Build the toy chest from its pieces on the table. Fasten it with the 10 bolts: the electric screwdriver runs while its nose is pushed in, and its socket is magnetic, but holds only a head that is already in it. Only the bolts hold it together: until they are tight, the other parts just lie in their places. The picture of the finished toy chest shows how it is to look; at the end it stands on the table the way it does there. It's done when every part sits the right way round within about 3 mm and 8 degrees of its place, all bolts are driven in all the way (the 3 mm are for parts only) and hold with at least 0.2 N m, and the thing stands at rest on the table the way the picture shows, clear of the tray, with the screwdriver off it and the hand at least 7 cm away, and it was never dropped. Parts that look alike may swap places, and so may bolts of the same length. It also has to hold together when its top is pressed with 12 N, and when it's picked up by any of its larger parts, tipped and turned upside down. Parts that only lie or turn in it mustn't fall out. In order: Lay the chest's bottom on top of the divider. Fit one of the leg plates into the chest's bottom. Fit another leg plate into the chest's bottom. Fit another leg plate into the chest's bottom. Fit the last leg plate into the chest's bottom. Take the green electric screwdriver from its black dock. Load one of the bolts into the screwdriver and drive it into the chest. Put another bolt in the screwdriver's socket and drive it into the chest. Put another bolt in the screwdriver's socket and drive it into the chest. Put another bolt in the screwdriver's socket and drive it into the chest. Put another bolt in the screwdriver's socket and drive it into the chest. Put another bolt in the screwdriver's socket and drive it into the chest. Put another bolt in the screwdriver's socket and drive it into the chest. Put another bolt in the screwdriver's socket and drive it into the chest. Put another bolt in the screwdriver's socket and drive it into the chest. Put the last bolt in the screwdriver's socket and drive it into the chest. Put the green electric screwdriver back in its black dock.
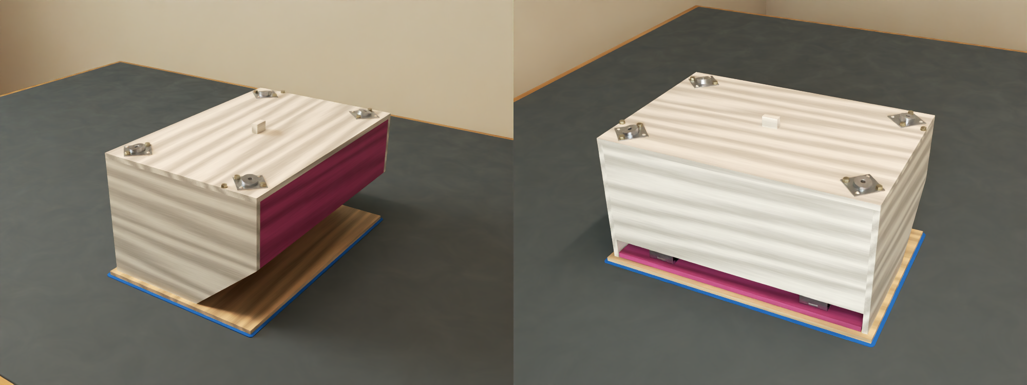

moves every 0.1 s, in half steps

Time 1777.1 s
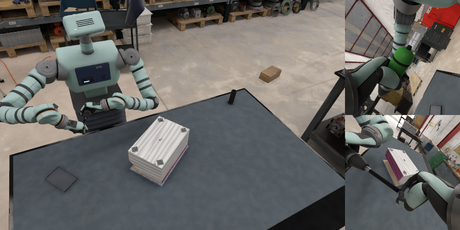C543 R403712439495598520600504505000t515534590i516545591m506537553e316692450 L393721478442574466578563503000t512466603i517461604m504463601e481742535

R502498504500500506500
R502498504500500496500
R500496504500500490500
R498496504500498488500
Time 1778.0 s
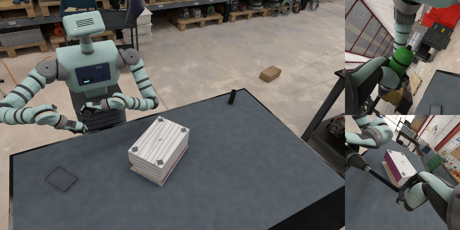C543 R403712439501598520600498506000t515534590i516545591m506537553e315694451 L393721478442574466578563503000t512466603i517461604m504463601e481742535

hold
R500496504
hold
hold
hold
hold
Rt501505497
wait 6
Rt501504498i501497498
Rt500501499i500499499
Rt500499500i500501500
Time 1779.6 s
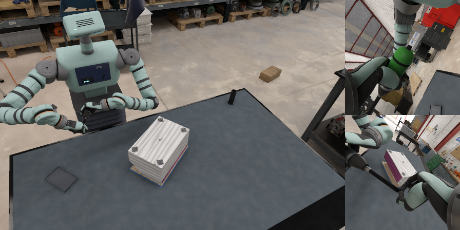C543 R403712439501598520600498506000t515534590i516545591m506537553e315693451 L393721478442574466578563503000t512466603i517461604m504463601e481742535

Rt500498500
Rt500497500i500502500
Rt500495500i499505500m500499502
Rt500495500i499506500m500500505
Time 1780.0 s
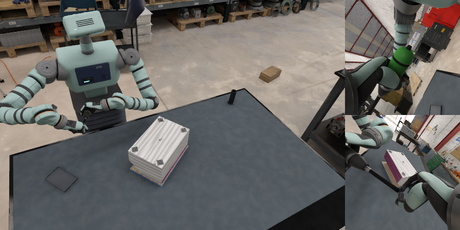C543 R403712439501598520600498506000t515530590i516548591m506537554e315693451 L393721478442574466578563503000t512466603i517461604m504463601e481742535

Rm500499506
Rm500499506
Rt500499501m500500505
hold
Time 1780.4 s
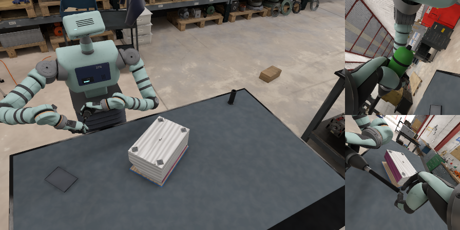C543 R403712439501598520600498506004t515528590i515552591m506536561e315693451 L393721478442574466578563503000t512466603i517461604m504463601e481742535

hold
hold
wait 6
L500496506
L500496510
